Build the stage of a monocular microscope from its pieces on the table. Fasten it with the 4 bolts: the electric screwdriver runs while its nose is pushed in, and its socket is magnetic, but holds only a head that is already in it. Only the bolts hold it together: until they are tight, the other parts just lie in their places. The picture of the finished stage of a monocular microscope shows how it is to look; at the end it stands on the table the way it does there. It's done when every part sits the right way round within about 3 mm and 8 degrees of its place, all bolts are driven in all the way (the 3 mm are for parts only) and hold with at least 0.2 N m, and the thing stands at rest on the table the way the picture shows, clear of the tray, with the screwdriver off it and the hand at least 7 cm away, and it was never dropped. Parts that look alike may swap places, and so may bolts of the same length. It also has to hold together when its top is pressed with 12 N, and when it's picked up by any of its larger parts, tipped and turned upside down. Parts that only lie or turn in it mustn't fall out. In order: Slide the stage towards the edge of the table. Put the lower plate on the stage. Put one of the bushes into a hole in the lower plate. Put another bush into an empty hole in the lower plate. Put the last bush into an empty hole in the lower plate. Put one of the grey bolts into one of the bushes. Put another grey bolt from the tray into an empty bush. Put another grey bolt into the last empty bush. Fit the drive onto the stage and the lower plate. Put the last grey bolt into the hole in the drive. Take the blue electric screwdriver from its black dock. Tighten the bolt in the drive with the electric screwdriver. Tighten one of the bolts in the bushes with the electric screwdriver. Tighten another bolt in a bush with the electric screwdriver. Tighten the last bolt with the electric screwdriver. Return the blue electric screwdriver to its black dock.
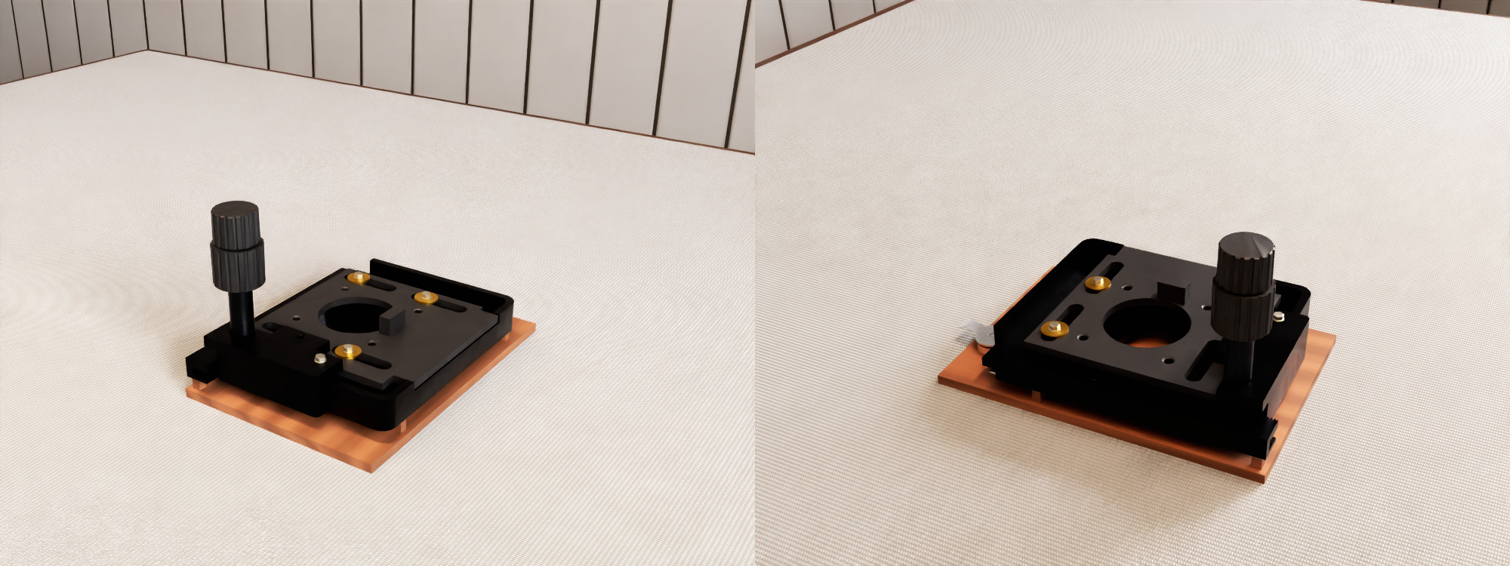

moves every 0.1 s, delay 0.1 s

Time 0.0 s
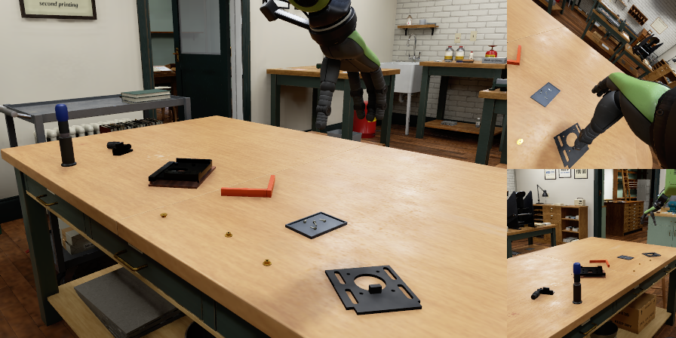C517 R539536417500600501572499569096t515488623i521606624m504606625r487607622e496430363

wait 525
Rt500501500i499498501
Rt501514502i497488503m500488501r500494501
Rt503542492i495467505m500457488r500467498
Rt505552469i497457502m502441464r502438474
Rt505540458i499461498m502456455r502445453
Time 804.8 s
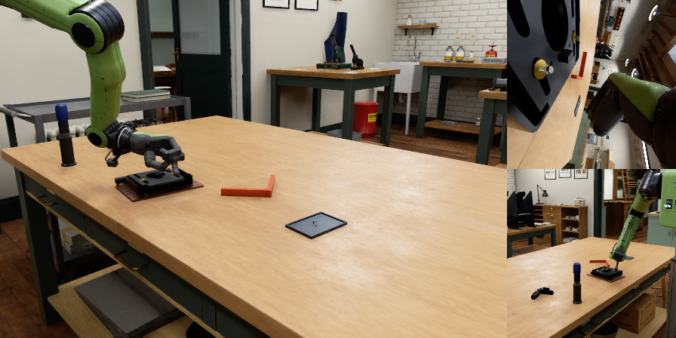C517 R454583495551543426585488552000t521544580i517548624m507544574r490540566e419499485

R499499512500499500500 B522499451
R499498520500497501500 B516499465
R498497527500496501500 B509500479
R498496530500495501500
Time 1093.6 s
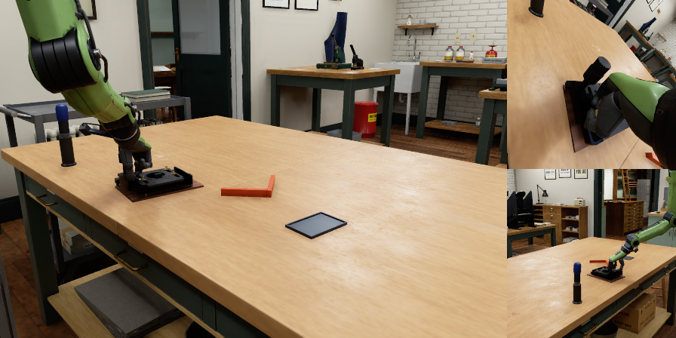C517 R424595518503600502508498600002t518534606i518560607m507544574r490540566e426514427

hold
Rt500501500
hold
hold
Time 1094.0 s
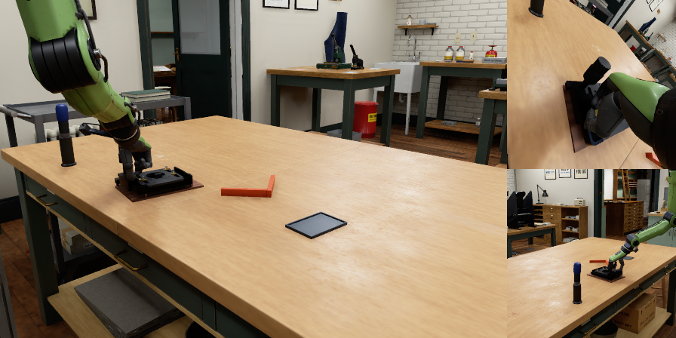C517 R424595518503600502508498600002t518535606i518559608m507544574r490540566e426514427

hold
Rt500499500
hold
hold
Ri500501501
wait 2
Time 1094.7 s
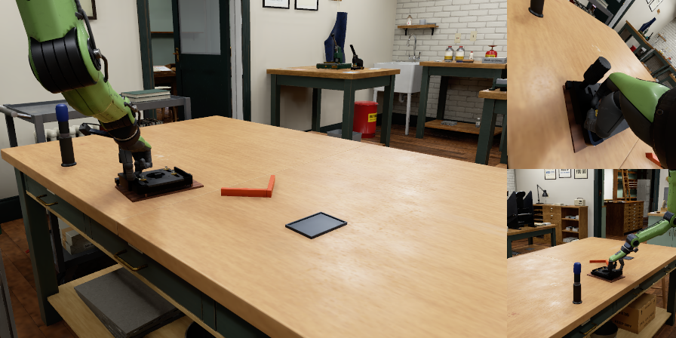C517 R424595518503600502508498600002t518534606i518559608m507544574r490540566e426514427

Ri499501501
hold
hold
hold
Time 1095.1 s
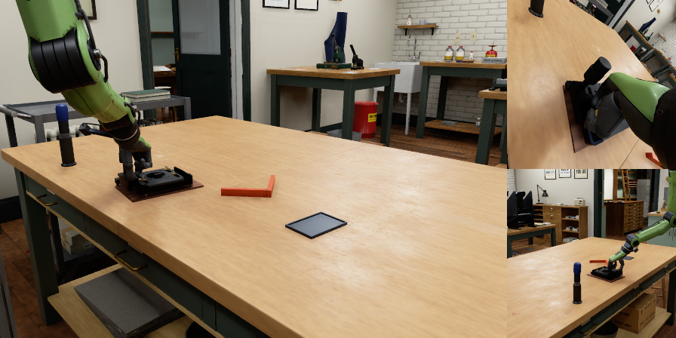C517 R424595518503600502508498600002t518534606i518559608m507544574r490540566e426514427

hold
hold
hold
hold
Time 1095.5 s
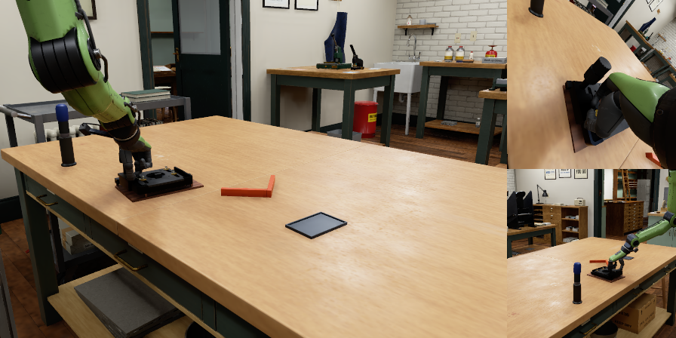C517 R424595518503600502508498600002t518534606i518559608m507544574r490540566e426514427

hold
hold
Ri500502501
hold
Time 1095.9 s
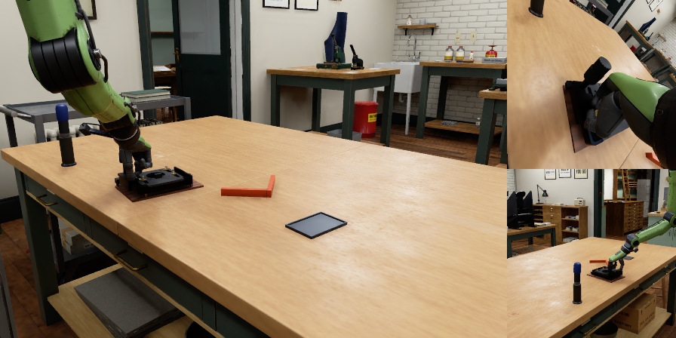C517 R424595518503600502508498600002t518534606i518559608m507544574r490540566e426514427

hold
Ri499501501
Ri499501501
hold
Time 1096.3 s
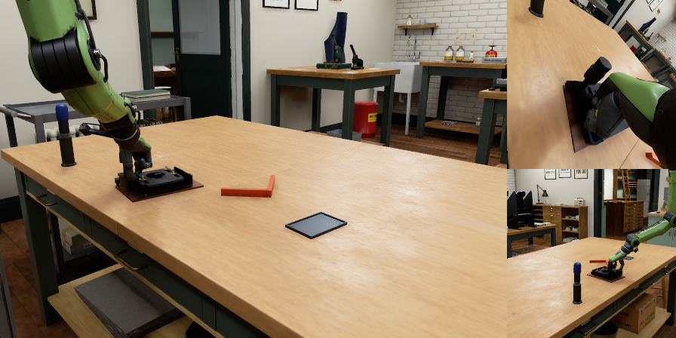C517 R424595518503600502508498600003t518534606i518560608m507544574r490540566e426514427

Rt500501500i500499500
Rt500503499i500497499m500500498r500500498
Rm500500497r500500497
R500501500i500498499m500500497r500500497
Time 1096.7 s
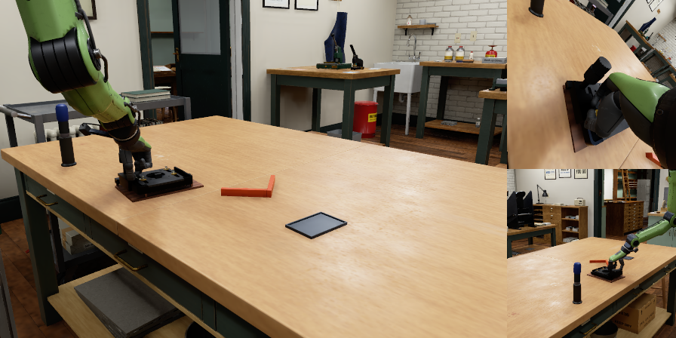C517 R424595518503600501508498600000t518536605i518558607m507544572r490540564e426514427

Ri500498499m500500497r500500497
R500501500t500501500m500500497r500500497
Ri500499500m500500497
Rt500501500m500500497r500501498
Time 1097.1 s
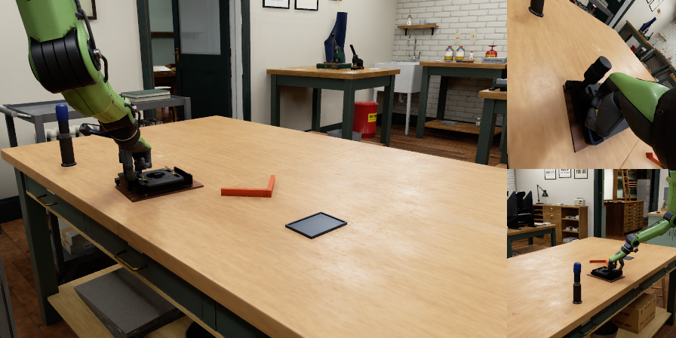C517 R424595518503600502508498600000t518538605i519556606m507544568r490540561e426514427

hold
Rt500501500i500499501r500501499
Ri500499500
Rt500501500
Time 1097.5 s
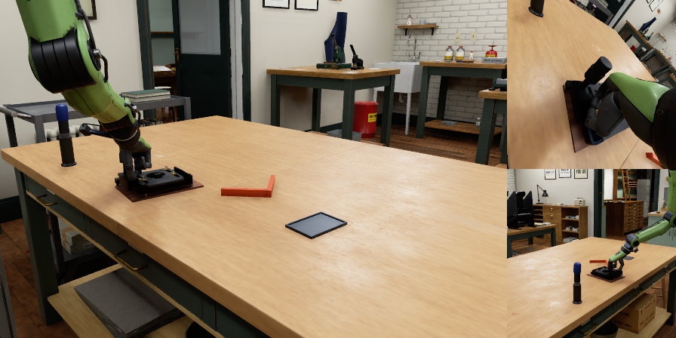C517 R424595518503600502508498600000t518538605i519556607m507544566r490542559e426514427

Rt500501500i500499500
Rt500501500
hold
Rt500501500i500499500
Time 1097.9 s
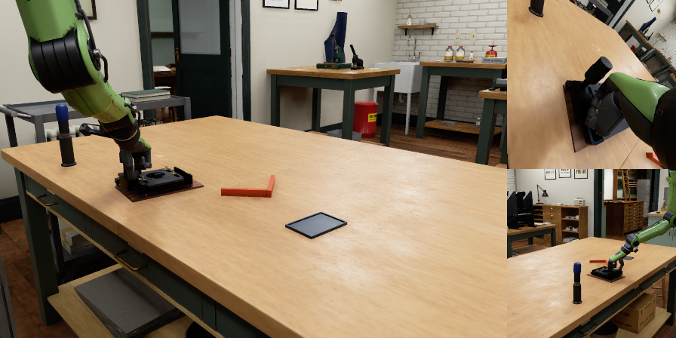C517 R424595518503600502508498600000t518539605i519555606m507544566r490542559e426514427

hold
hold
Rt500501500i500499500
hold
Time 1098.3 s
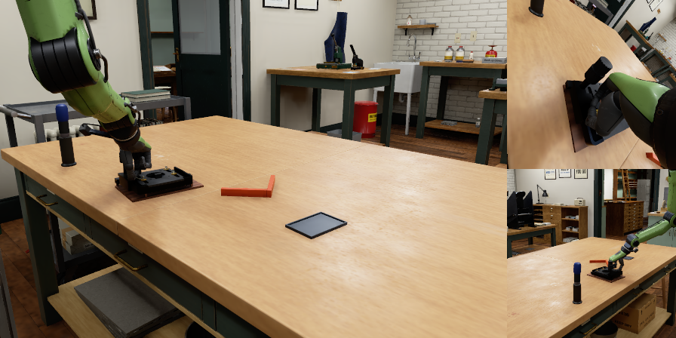C517 R424595518503600502508498600000t518540605i519554606m507544566r490542559e426514427

hold
hold
hold
hold
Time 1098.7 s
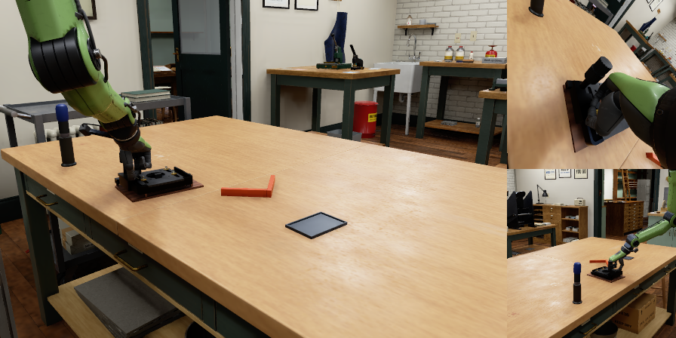C517 R424595518503600502508498600000t518540605i519554606m507544566r490542559e426514427

hold
hold
hold
hold
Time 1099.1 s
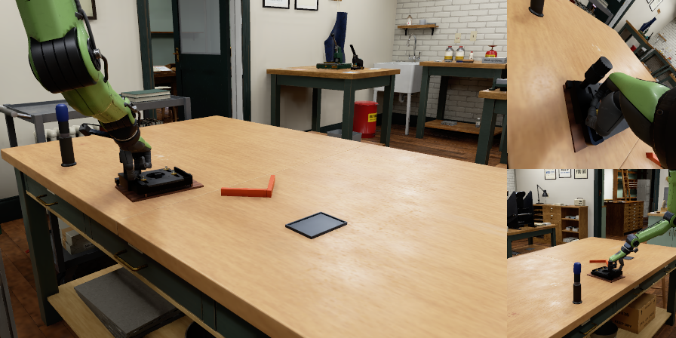C517 R424595518503600502508498600000t518540605i519554606m507544566r490542559e426514427

hold
hold
hold
hold
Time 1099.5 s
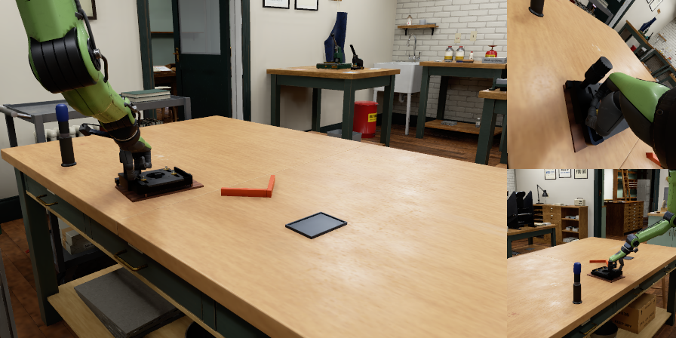C517 R424595518503600502508498600000t518540605i519554606m507544566r490542559e426514427

hold
hold
hold
hold
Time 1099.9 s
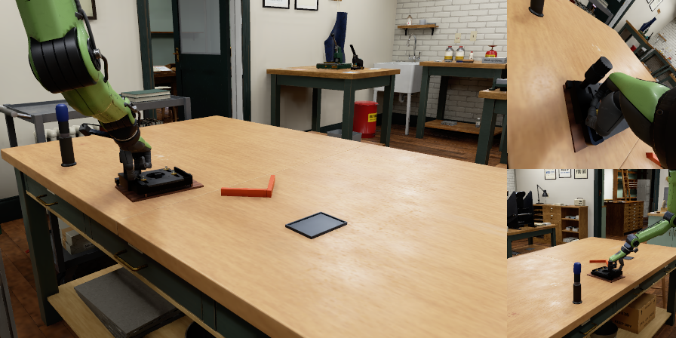C517 R424595518503600502508498600000t518540605i519554606m507544566r490542559e426514427

hold
hold
hold
hold
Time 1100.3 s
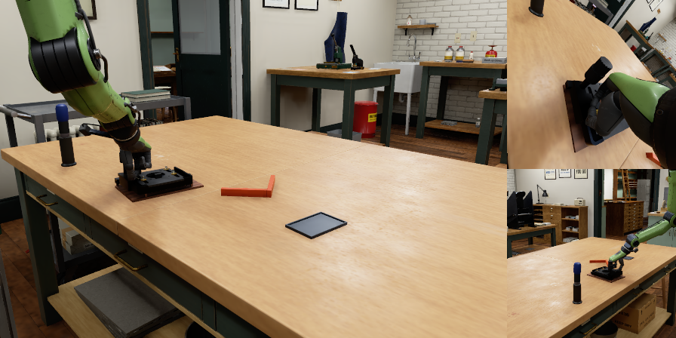C517 R424595518503600502508498600000t518540605i519554606m507544566r490542559e426514427

hold
hold
hold
hold
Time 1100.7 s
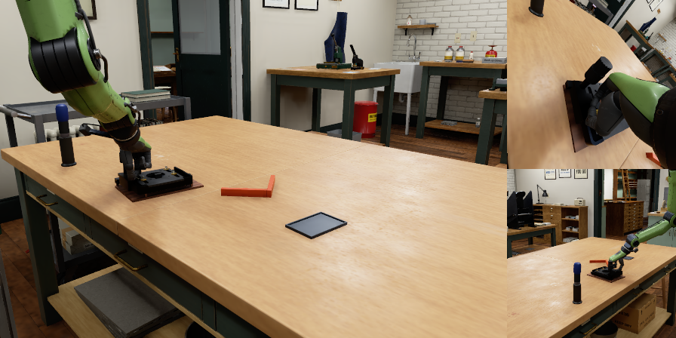C517 R424595518503600502508498600000t518540605i519554606m507544566r490542559e426514427

hold
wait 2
R500500500
Rm500500501r500500501
R499499500
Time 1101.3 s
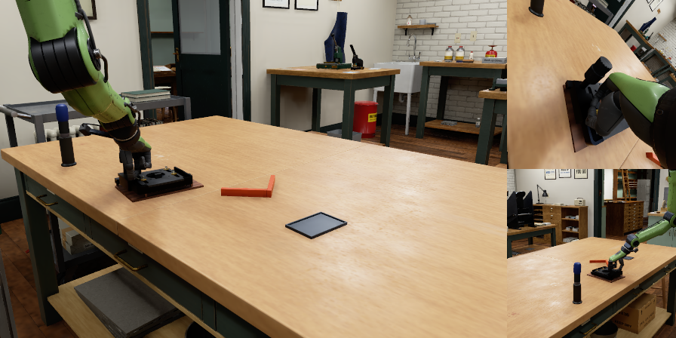C517 R424595518503600501508498600000t518540605i519554606m507544567r490542560e426514427

Ri500500501m500500502
R500499500r500500501
R500498500m500500502
Rr500499501
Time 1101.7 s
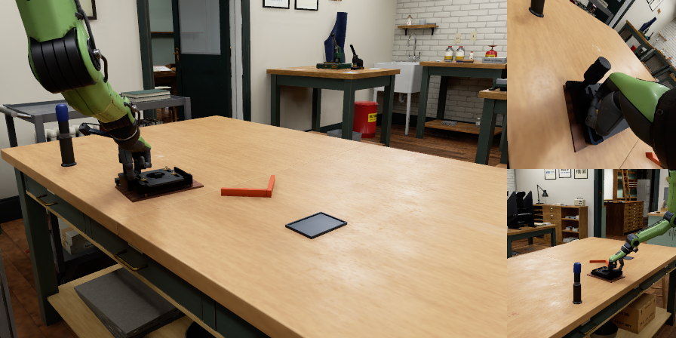C517 R424594518503600501508498600000t518540605i519554607m507544569r490542561e426514427

R500498500i500499500
hold
R500501500r500500501
hold
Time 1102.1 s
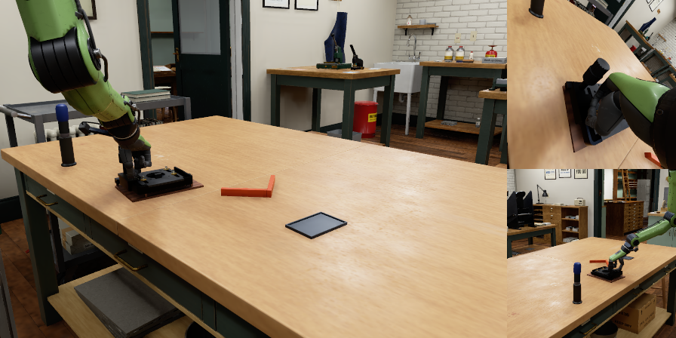C517 R424594518503600501508498600000t518540605i519554607m507544569r490541561e426514426

hold
hold
hold
hold
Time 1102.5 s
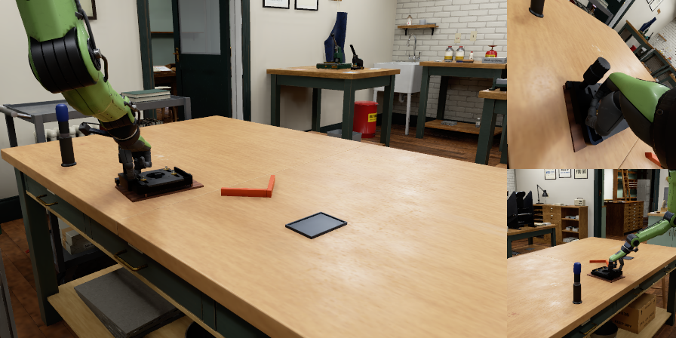C517 R424594518503600501508498600000t518540605i519554607m507544569r490541562e426514427

Rm500500501
hold
hold
hold
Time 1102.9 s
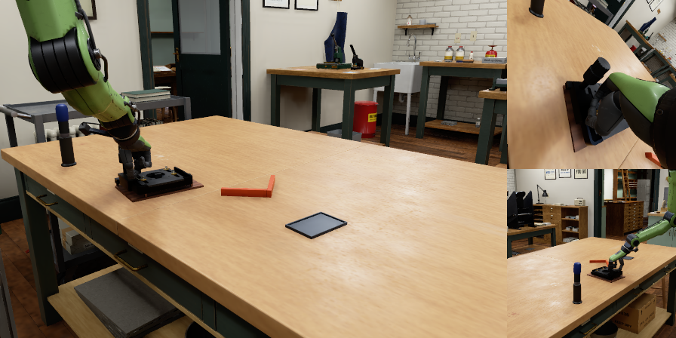C517 R424594518503600501508498600000t518540605i519554607m507543570r490541562e426514427

hold
hold
hold
hold
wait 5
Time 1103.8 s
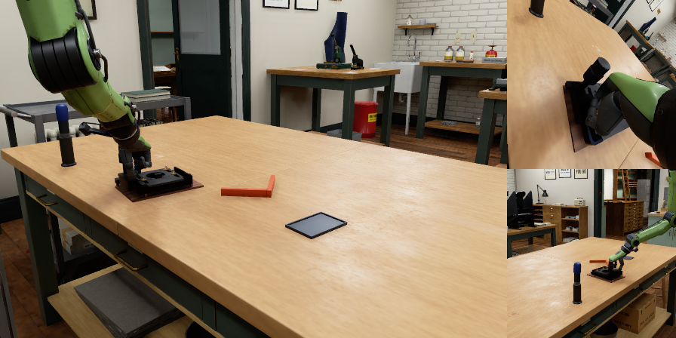C517 R424594518503600501508498600000t518540605i519554607m507543570r490541562e426514427

hold
hold
hold
hold
hold
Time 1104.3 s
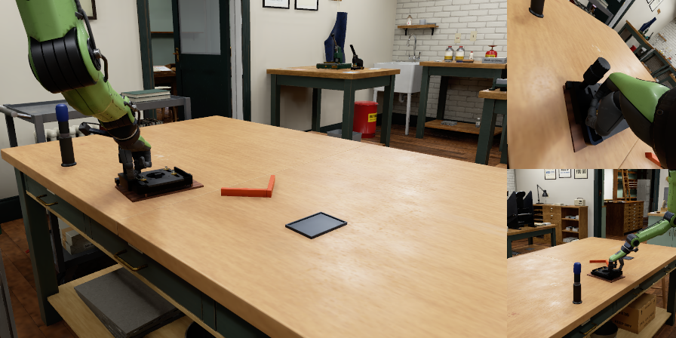C517 R424594518503600501508498600000t518540605i519554607m507543570r490541562e426514427

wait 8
Rt500500501r500500501
Rt500498501i500501500m500500502r500500502
Rt500495501i499505501r500499503
Rt500495500i499506500m500500502r500499503
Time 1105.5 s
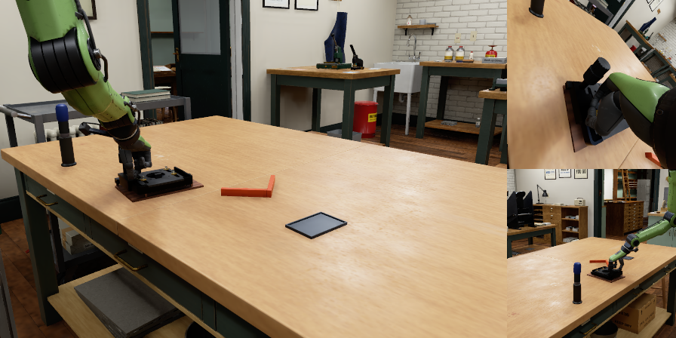C517 R424594518503600501508498600000t518538606i519555608m507543572r490541564e426514427

Rt500496500m500500502
Ri500502500m500500502r500500501
hold
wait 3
R500498500
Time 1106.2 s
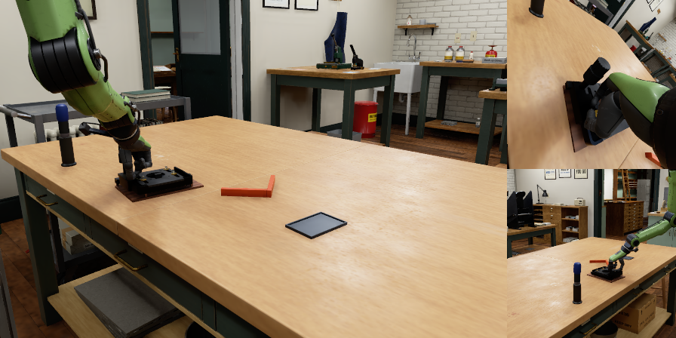C517 R424594518503600501508498600002t518535606i518560608m507543574r490540566e426514427

R500496500
R501495499
R503495499
R504496500500501499500
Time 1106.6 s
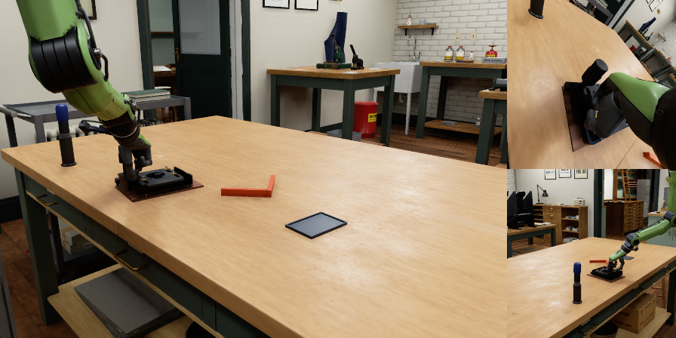C517 R425592517504600501508498600002t518535606i518560608m507543574r490540566e427514426

R505497500
R504498500
hold
hold
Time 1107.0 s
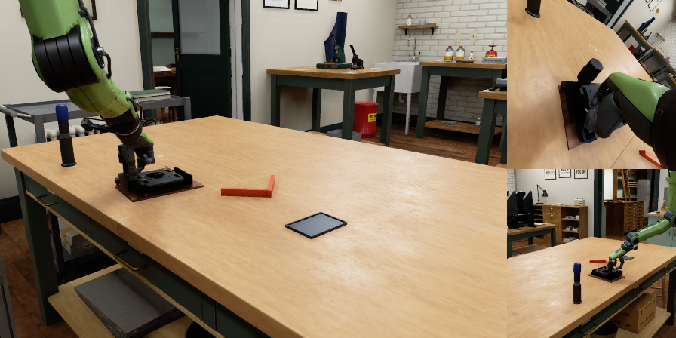C517 R426592517504600501509498600002t518535606i518560608m507543574r490540566e428514425

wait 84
R500498500
R500495500
R500491499
R500488499
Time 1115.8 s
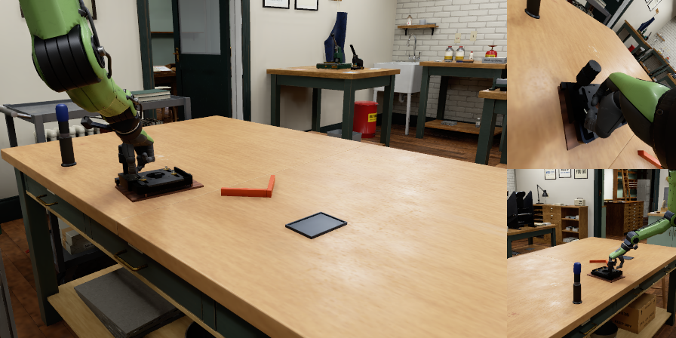C517 R426590517504600501509498600002t518535606i518560608m507543574r490540566e429513425

R499488500500501500500
R499491500
R499494500
hold
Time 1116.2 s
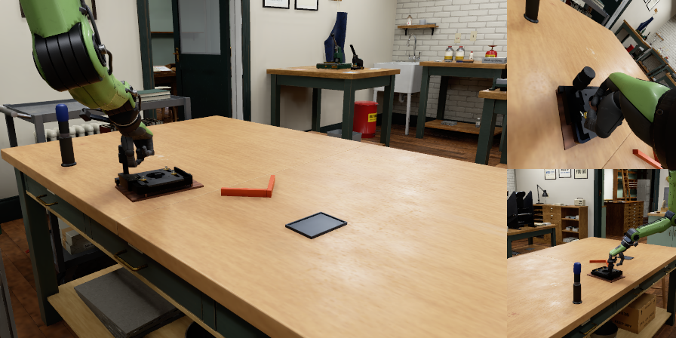C517 R426585517504600501510498599002t518535606i518560608m507543574r490540566e430513423

hold
hold
R500500500
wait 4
Rt500501499i500498502
Rt500505493i499498510
Rt502508484i498494516
Rt503508479i499490513
